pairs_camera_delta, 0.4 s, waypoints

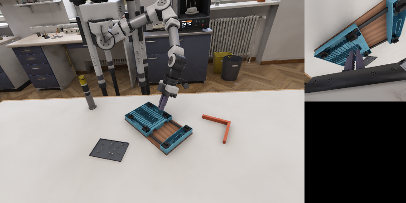R 43 27 792, -30 91 29, 39 40 -83, 6. Base. Camera 573, -8 -81 -58

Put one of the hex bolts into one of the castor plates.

position x=+27 y=-7 z=+20 rotation rx=+4.3 ry=-16.5 rz=-6.0 grip=-6 | base forward=+0 left=+0 turn_left=+0.0
